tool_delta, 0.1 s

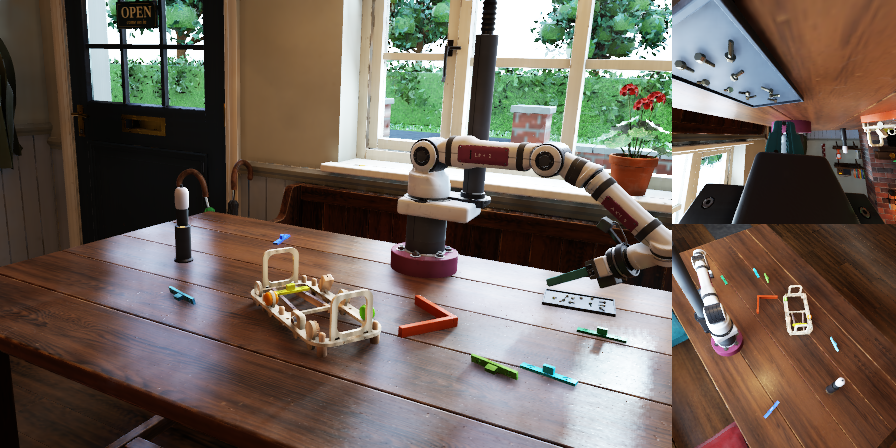R 494 421 1219, -60 51 62, -75 -9 -65, 6. Camera 471, 1 24 97, 100 -3 0

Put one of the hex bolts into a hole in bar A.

R499552497502504518494
